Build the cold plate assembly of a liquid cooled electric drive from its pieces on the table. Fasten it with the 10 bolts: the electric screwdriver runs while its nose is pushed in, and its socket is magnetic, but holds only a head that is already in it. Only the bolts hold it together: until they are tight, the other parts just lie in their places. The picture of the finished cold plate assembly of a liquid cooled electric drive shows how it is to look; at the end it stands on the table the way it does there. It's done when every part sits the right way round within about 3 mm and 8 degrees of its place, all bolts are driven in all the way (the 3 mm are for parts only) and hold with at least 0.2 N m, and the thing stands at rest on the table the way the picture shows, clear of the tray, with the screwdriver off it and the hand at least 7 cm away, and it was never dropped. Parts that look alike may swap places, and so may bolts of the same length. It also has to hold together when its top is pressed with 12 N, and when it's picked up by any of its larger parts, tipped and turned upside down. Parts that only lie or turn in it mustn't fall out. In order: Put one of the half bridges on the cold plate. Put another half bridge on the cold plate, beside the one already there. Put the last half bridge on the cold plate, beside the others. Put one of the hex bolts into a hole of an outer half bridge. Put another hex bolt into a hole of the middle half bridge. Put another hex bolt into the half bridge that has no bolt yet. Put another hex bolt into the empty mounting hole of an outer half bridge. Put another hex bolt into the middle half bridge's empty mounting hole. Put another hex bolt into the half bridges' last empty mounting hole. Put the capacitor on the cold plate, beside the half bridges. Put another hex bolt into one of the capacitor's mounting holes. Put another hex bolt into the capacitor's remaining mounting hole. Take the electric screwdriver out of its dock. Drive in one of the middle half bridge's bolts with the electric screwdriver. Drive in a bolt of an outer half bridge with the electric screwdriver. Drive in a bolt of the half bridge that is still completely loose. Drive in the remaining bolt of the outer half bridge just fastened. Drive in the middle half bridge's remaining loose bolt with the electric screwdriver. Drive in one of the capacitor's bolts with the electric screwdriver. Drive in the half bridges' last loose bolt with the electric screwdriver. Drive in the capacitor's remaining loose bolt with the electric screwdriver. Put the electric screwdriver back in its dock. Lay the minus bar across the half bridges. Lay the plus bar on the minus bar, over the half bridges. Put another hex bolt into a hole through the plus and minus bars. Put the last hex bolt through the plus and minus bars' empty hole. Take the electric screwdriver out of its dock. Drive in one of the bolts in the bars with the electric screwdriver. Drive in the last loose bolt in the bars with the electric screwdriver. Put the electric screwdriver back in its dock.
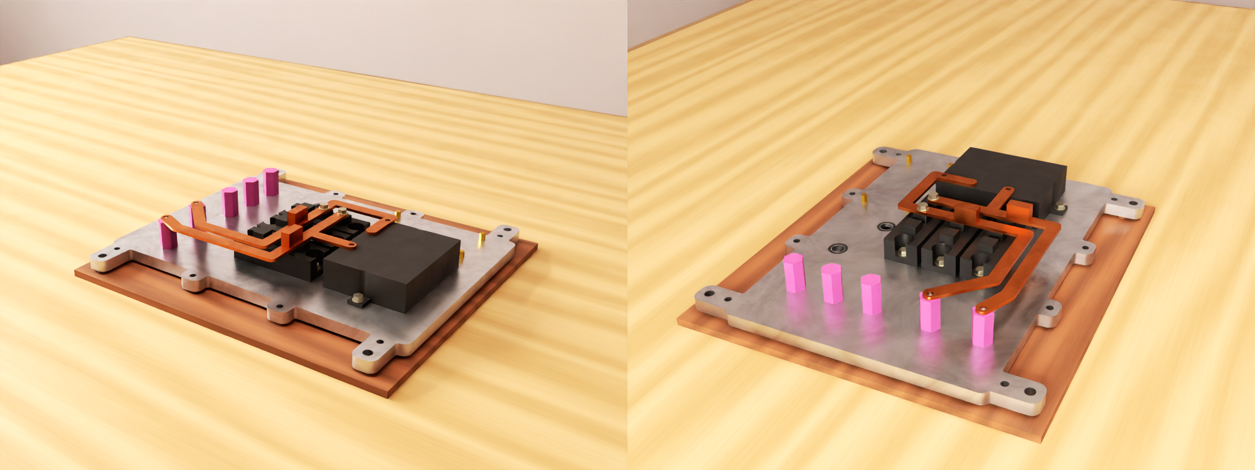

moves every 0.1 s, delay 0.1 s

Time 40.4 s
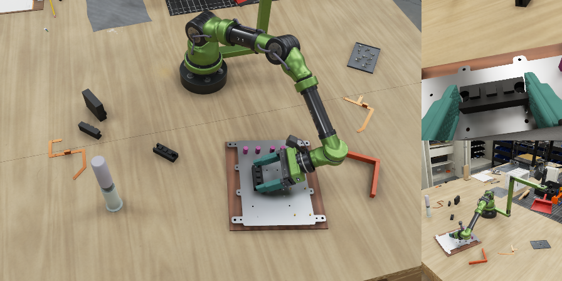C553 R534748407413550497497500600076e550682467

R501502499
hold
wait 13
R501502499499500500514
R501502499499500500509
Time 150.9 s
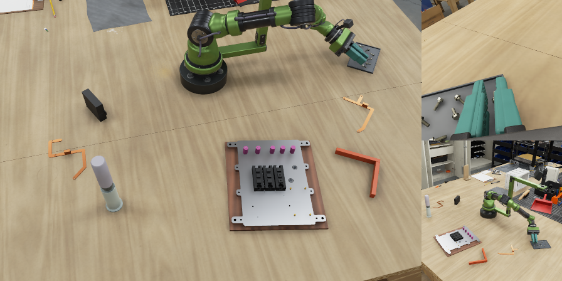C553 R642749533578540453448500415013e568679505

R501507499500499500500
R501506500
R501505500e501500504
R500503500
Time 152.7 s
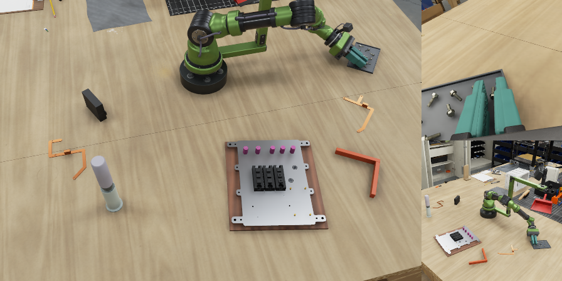C553 R642753532579540453449500414013e568680506

hold
hold
hold
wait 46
R500498500
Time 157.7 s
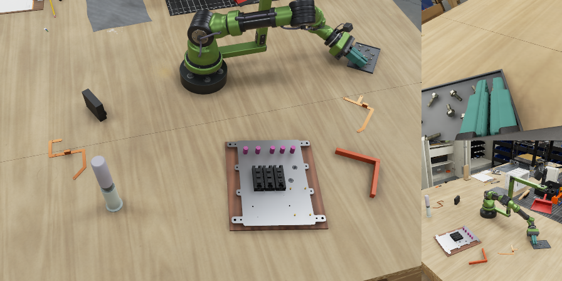C553 R642753532579540453449500414007e568680506

R500494499
R497490496501500502500
R493488491502500504500
R487487484505500508500
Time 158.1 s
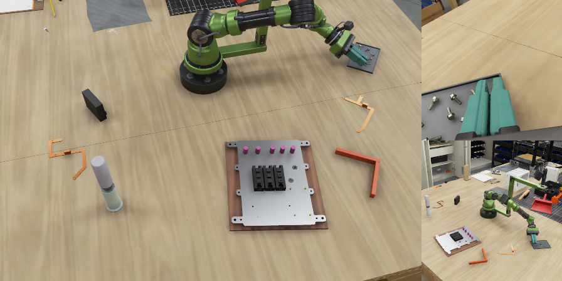C553 R641750531578542454449500414007e567678505

R481487476507500512500
R474489468510502516500e473472460
R468493464512503520500
R465496462514507523500
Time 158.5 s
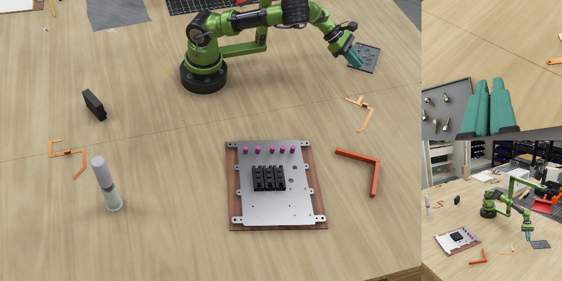C553 R632745520567562459447500415007e559668492

R466497462516512524500e469491460
R467497464518518522500
R468497466518523520500
R470497468518528517500e482505476
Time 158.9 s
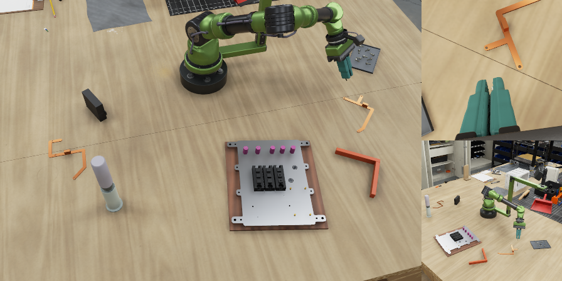C553 R617743504535588468431501427007e546663475

R472498470518532514500
R474499472517534510500
R475499474515535507500
R476498475513536504500e477508478
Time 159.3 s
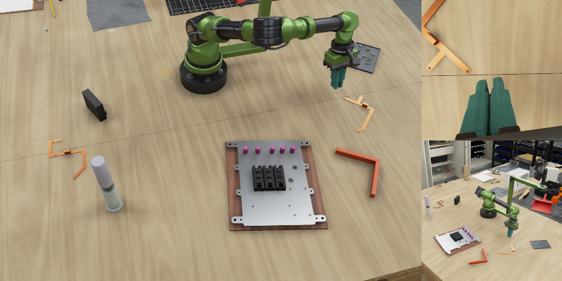C553 R604742490504599485404500474007e535665463

R478498475511537502500
R479498475508538500500
R480497475505539499500e472502484
R480497475504539499500
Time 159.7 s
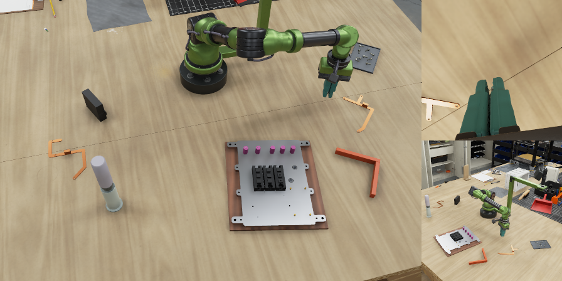C553 R596741481500600497403500523007e526667456

R481499475503539499500
R482499475502539500500e475501491
R483499475501539500500
R483498476501539499500
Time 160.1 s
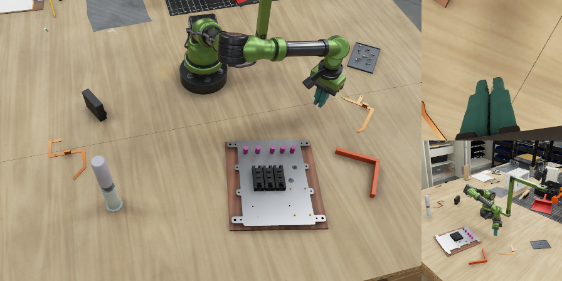C553 R587741469501600501437500578007e512668451

R482498476501539498500e473500495
R482498475501539498500
R483499474501539498500
R483499474500540497500e474501498
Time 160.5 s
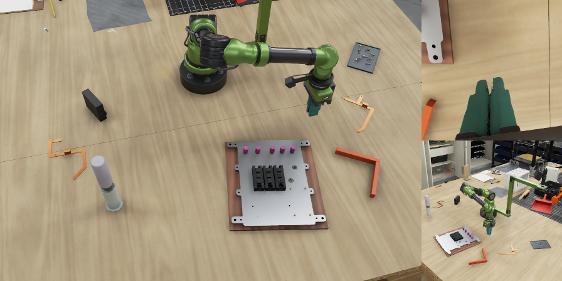C553 R579740458504600501490500600007e500667449

R482499474499540497500
R481499473499539497500
R481499472499539497500e475499501
R480499470498539496500
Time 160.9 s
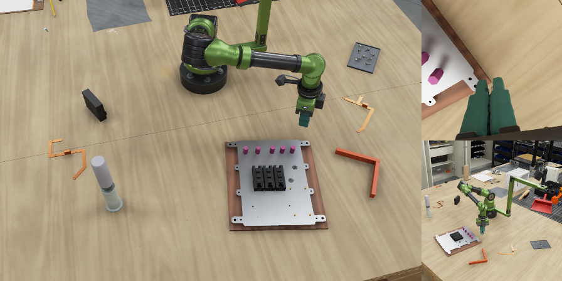C553 R572739448508600496541501591007e492667449

R478499469497539497500
R476500467497539497500e480498504
R474501464496539497500
R474502464496537498500
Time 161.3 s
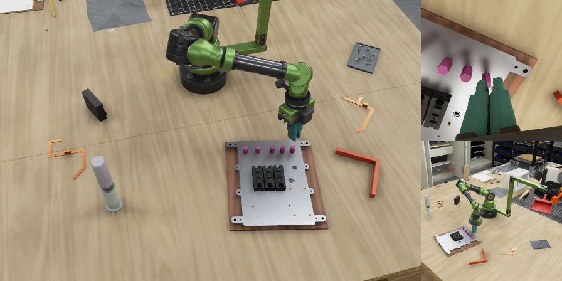C553 R562739435508599487585500553007e483666450

R475503465497533499500e490500502
R479507470497526499500
R484511477497519500500
R490512485498512500500
